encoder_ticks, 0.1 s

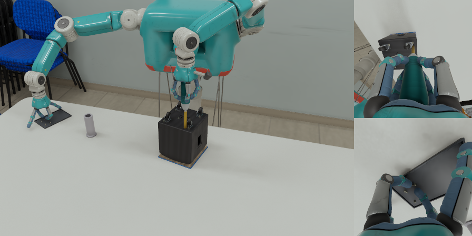R joints 20 84 -52 73 -84 57 100, 330 -657 769, 0 0 -100, 34 94 0, 11, tips 0 -12 111, 96 0 108, 0 13 111, -95 0 110. L joints 123 29 -118 73 -43 69 71, 513 68 1068, 1 0 -100, 92 38 1, 26, tips 0 20 122, 20 0 122, 0 -20 122, -21 0 122. Torso joints 460. Base. Camera 1589 264 1693, -82 -17 -55, -20 98 -1
2279,3007,1458,2876,1095,2692,3182,11,0,-12,111,96,0,108,0,13,111,-95,0,110,3450,2376,706,2877,1564,2829,2856,26,0,20,122,20,0,122,0,-20,122,-21,0,122,460,0,0,2048

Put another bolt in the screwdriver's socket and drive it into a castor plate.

2280,2997,1456,2866,1091,2690,3174,12,0,-12,111,96,0,109,0,12,111,-96,0,109,3447,2375,705,2880,1562,2825,2854,11,1,-10,101,-22,3,84,3,19,91,19,3,89,459,0,0,2048
